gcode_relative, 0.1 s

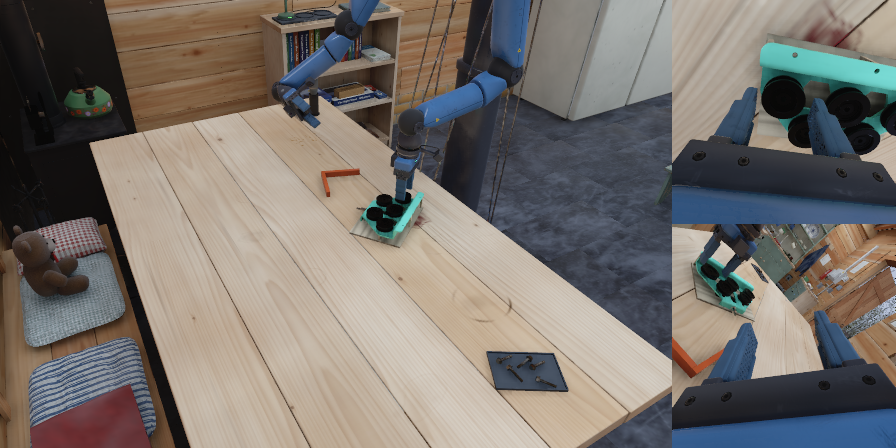R 459 -136 206, 0 100 0, 50 0 87, 64. L 315 202 68, 0 0 -100, 81 58 0, 58. Base. Camera 1119 1223 891, -39 -70 -60, -88 48 1

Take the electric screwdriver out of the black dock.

T1 G91 G1 X1.6 Y-9.6 Z-0.7 A-2.1 B-1.1 C0.6 S67.4
T2 G91 G1 X0.1 Y0.0 Z8.9
